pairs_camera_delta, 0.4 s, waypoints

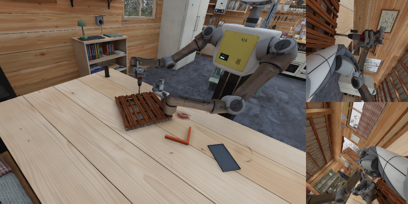R -23 -203 927, 89 16 -42, -45 28 -85, 0, tips 25 84 119, 26 83 97, 6 36 62, -12 32 59. L 51 -155 963, 22 -90 38, 81 -5 -58, 0, tips 19 -46 122, 20 -56 123, 7 -47 75, -11 -45 66. Base. Camera 605, 9 -82 -57

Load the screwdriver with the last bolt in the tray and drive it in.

R: position x=+0 y=+2 z=+4 rotation rx=+0.3 ry=+0.6 rz=-0.8 grip=+1 thumb thumb_x=+3 thumb_y=+13 thumb_z=-10 index index_x=+0 index_y=-6 index_z=-1 middle middle_x=+0 middle_y=+3 middle_z=-2 ring ring_x=-1 ring_y=+3 ring_z=-3 | L: position x=-1 y=+1 z=+0 rotation rx=-0.1 ry=-0.2 rz=-0.3 grip=+1 thumb thumb_x=+0 thumb_y=-1 thumb_z=+0 index index_x=+1 index_y=+3 index_z=-2 middle middle_x=+0 middle_y=+0 middle_z=+0 ring ring_x=+0 ring_y=+0 ring_z=-1 | base forward=+0 left=+0 turn_left=+0.0
